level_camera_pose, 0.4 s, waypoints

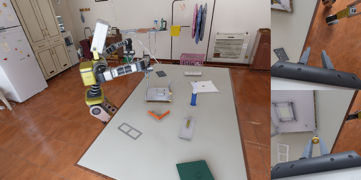R 55 719 1416, -1 100 4, -100 -1 -1, 23. L -111 600 1602, -1 100 0, -96 -1 26, 37. Base. Camera 873, -5 52 85, 100 9 0
R514680604499600504400499499023 L472650650499600500404499526037 B500500500

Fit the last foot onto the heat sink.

R513687604499600504400499499010
